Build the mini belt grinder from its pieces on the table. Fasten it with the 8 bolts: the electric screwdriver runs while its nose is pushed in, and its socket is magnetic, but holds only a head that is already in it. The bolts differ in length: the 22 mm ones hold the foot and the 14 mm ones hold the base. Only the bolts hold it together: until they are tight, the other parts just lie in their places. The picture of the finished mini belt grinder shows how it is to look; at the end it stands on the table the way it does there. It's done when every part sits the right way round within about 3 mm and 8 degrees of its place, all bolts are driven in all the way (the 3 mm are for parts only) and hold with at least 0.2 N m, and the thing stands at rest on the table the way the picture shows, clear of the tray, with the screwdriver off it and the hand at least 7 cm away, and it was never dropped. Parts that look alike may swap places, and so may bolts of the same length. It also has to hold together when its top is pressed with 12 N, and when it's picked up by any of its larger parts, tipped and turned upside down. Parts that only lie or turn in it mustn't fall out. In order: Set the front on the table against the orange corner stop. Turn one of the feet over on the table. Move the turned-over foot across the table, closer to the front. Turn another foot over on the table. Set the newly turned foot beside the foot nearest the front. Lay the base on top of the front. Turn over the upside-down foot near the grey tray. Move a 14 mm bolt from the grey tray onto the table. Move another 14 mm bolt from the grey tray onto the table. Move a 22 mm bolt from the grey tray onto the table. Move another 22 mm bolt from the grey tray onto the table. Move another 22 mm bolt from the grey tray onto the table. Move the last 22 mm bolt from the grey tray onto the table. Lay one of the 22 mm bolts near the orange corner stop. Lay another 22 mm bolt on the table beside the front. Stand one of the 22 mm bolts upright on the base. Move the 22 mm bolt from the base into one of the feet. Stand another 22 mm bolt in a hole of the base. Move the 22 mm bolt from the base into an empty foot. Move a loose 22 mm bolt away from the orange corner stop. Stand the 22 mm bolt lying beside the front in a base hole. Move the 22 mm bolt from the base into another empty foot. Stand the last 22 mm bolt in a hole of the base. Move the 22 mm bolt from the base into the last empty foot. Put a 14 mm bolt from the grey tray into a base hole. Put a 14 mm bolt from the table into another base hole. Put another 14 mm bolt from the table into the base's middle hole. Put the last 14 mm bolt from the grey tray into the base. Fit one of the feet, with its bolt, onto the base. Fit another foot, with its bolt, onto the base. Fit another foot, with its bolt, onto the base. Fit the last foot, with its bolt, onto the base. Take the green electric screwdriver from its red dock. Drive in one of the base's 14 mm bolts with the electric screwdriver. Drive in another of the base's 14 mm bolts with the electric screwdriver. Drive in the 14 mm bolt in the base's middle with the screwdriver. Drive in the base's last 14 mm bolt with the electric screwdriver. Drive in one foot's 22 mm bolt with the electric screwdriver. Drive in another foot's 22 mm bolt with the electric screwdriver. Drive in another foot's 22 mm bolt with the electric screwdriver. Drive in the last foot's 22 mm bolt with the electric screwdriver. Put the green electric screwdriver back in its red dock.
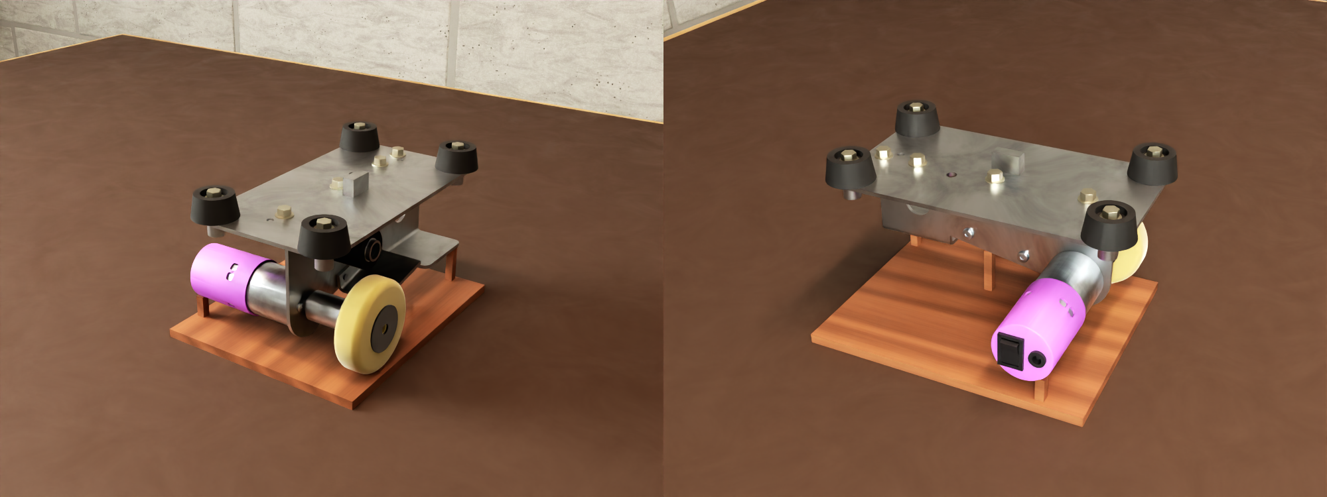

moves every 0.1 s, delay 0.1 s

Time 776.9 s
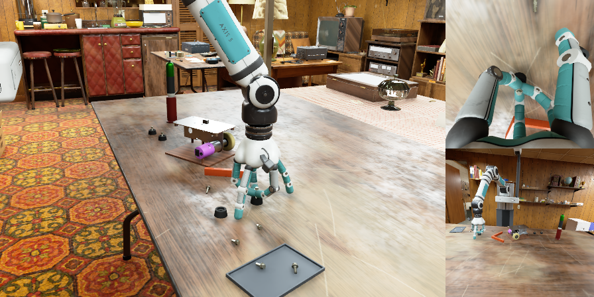C520 R520606455500600500431500572000t500494631i590471645m505506631r494507632l411471645e457464443

R498498500t499512490
Rt499512490m492492492
Rt499512490
R500499500t499512490
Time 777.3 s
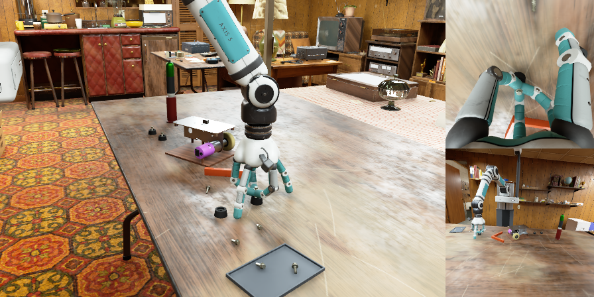C520 R519606455500600500431500572000t500494631i590471645m505506631r494507632l411471645e456464443

Rt499512490
Rr511488485
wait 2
R499500499t499512489
R499501499t499512489
